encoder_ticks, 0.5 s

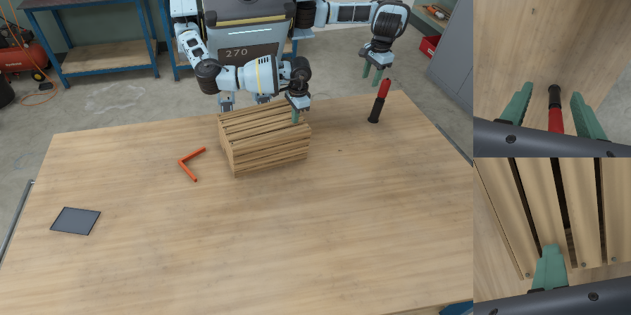R joints 106 -7 -81 74 78 -97 161, 465 114 175, 1 1 -100, -99 -16 -1, 0. L joints 111 80 -71 117 96 -104 -44, 396 419 267, 0 0 -100, -99 -16 0, 52. Torso joints 421. Base. Camera 1331 -203 931, -68 7 -73, 15 99 -4
3255,1969,1129,2895,2934,949,3877,0,3315,2961,1237,3374,3144,868,1547,52,421,0,0,2048

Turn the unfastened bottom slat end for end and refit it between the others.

3237,1968,1115,2892,2928,957,3875,0,3316,2959,1237,3369,3144,868,1544,52,420,0,0,2048
